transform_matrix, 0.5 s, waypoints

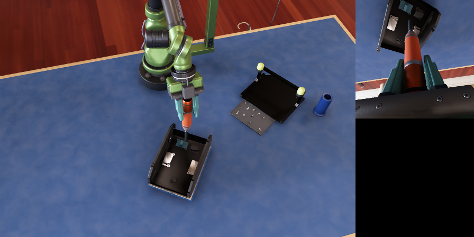R 385 6 243, 36 1 -93, -2 100 1, 34. Camera 962 -178 1086, -55 15 -82, 26 97 0
matrix: -0.933 -0.018 0.360 0.385 -0.014 1.000 0.015 0.006 -0.360 0.009 -0.933 0.243; gripper: 0.034

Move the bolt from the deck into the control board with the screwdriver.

matrix: -0.934 -0.019 0.356 0.383 -0.016 1.000 0.014 0.007 -0.357 0.007 -0.934 0.214; gripper: 0.000
